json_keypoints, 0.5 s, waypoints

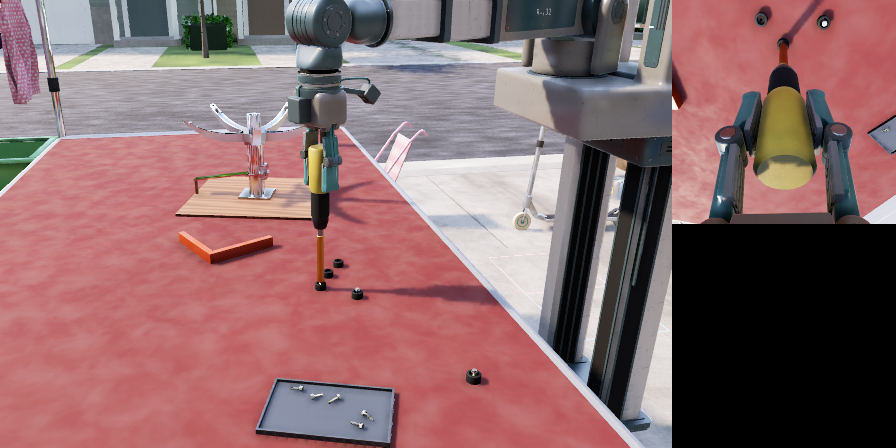R 630 300 189, -1 0 -100, -43 90 1, 34. Base. Camera 783 1169 456, -19 -91 -36, -98 20 0
{"arm": {"points": [631.1, 299.9, 308.7, 641.9, 275.7, 188.5, 618.4, 324.7, 188.8]}, "base": [0.0, 0.0, 0.000]}

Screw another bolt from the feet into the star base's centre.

{"arm": {"points": [633.3, 296.0, 308.6, 651.3, 290.0, 188.5, 613.4, 303.3, 188.8]}}
